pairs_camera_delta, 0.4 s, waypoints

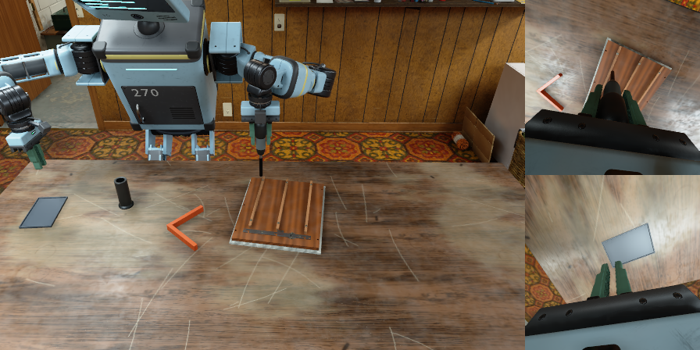R -683 -35 1248, 8 83 56, -11 56 -82, 12. L -5 -106 1246, 1 83 55, 100 -1 0, 36. Base. Camera 1587, 0 -83 -56

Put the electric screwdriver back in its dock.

R: position x=-23 y=+1 z=+1 rotation rx=+0.3 ry=-2.2 rz=+3.4 | L: position x=-97 y=+0 z=-14 rotation rx=+0.1 ry=+11.1 rz=+7.6 grip=-36 | base forward=+0 left=+0 turn_left=+0.0
